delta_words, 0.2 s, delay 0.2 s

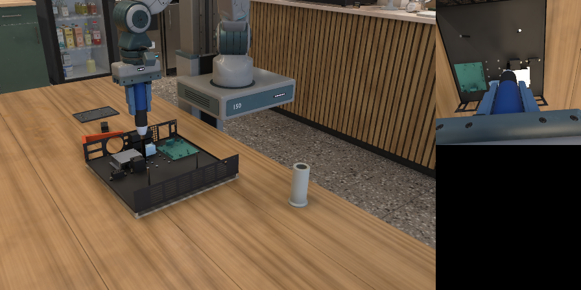R -199 351 947, 0 100 -1, -79 -1 -61, 33. Base. Camera 1304, 0 43 90, 100 0 0

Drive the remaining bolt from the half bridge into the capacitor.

R down 2 close 10 B500500500
